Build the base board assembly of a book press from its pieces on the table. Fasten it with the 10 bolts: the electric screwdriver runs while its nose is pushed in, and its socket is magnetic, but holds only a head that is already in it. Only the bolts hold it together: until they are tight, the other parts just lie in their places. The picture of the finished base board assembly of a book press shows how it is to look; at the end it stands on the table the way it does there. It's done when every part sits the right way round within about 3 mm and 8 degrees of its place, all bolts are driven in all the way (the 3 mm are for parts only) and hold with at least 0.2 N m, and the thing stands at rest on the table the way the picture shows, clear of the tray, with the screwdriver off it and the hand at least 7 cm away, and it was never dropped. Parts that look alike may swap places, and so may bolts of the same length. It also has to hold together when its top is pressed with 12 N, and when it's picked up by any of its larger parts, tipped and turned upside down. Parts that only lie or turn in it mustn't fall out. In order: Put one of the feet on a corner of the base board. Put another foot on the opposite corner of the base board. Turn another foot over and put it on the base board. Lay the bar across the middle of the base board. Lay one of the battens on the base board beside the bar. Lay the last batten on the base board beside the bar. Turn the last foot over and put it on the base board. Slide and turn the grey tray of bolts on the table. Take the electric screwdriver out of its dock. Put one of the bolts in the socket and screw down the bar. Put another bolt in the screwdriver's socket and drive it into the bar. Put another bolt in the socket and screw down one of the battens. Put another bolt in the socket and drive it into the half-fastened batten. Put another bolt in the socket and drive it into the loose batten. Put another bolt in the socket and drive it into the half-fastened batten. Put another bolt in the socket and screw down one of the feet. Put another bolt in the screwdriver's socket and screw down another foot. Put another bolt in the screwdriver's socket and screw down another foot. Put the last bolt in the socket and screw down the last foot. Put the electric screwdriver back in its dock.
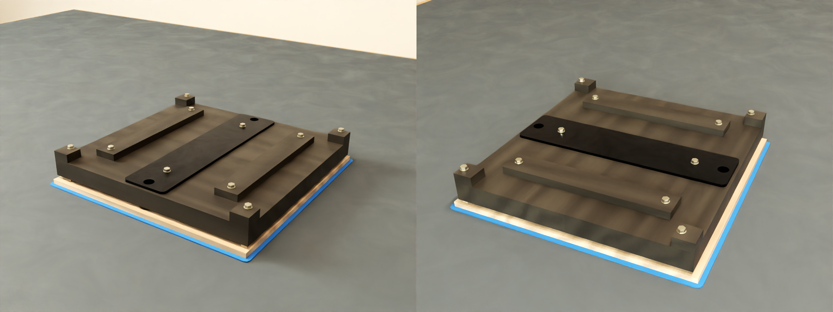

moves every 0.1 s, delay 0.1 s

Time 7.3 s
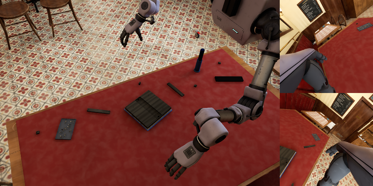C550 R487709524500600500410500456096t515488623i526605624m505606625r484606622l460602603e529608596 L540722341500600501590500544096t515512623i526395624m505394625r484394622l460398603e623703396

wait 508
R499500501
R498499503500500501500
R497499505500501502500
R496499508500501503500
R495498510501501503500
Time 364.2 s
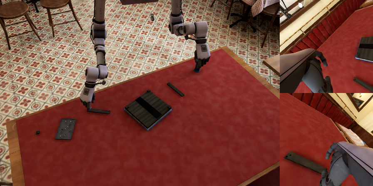C550 R419790462499600499470498405018t516523609i523570609m505543574r489540566l473538559e428724565 L587734500500600500482499598017t515476608i523431609m505456574r489460566l473462559e563725590

R507520496
R505518497
R503514499
R501511500
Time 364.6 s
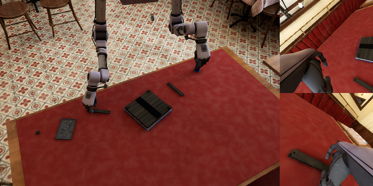C550 R422797461500600500470500405018t516523609i523570609m505543574r489540566l473538559e432724561 L587734499500600500482500598017t515476608i523431609m505456574r489460566l473462559e563725590

R500508500
R500505500
R500504500t500501500
R500503500t500504500i500496500
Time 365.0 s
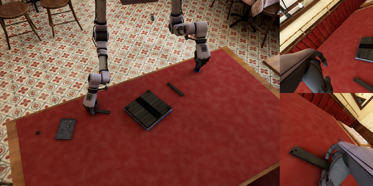C550 R422801460500600499470499405018t516523609i523570609m505543574r489540566l473538559e433724560 L587734500500600500482499598017t515476608i523431609m505456574r489460566l473462559e563725590

Rt500505500
Ri500495500
Ri500495500
Ri500495500
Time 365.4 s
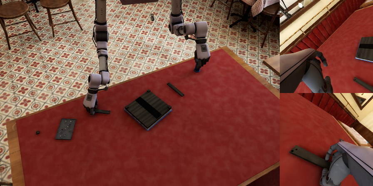C550 R422802460500600499470499405012t516527609i523566609m505543574r489540566l473538559e433724559 L587734500500600500482499598017t515476608i523431609m505456574r489460566l473462559e563725590

Rt500501500i500495500
Rt500499499i500499499
Rt500502498i500497498m500500499r500500499l500500499
Rt500505498i499495498m500500498r500500498
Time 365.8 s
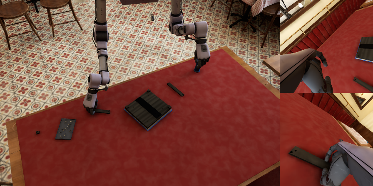C550 R422802460500600499470499405009t516528609i522561609m505543574r489540566l473538559e433724559 L587734499500600500482499598017t515476608i523431609m505456574r489460566l473462559e563725590

Rm500500497r500500497l500500498
Rt501506499m500500497
Rt501507498i500494497r500501498l500500498
Rt501508498i500493497m500500498
